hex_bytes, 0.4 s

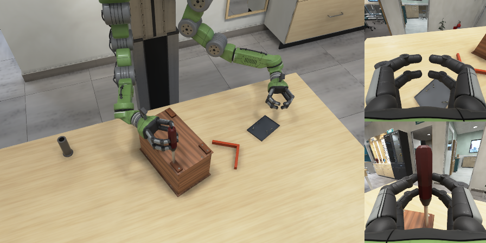R -35 893 672, 76 -8 -64, -64 3 -77, 23, tips 18 -20 145, 18 19 145, -18 19 145, -18 -20 145. L 468 1067 996, 0 26 -97, -100 0 0, 12, tips 18 14 131, 18 -14 131, -18 -14 131, -18 14 131. Base. Camera 1988, 0 76 65, 100 0 0

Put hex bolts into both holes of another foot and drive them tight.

8807F3810800800800F04800800800800800800800800800800800800800800800800800800E81800800800800800800800800800800800800800800800
